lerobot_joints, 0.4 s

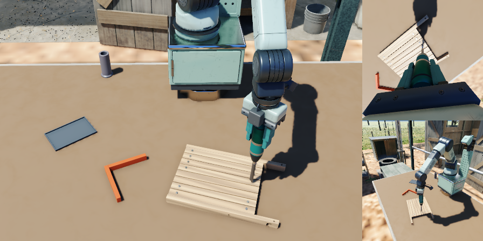R joints -28 41 -16 97 15 45 45, 493 111 204, 0 0 -100, 65 76 0, 37. Camera 1209 -91 915, -74 0 -67, 1 100 0
{"j1.pos": -27.6, "j2.pos": 40.9, "j3.pos": -16.3, "j4.pos": 96.6, "j5.pos": 15.0, "j6.pos": 44.6, "j7.pos": 45.1, "grip.pos": 39}

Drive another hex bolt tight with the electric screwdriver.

{"j1.pos": -28.0, "j2.pos": 41.0, "j3.pos": -16.2, "j4.pos": 97.2, "j5.pos": 15.1, "j6.pos": 43.9, "j7.pos": 45.4, "grip.pos": 0}
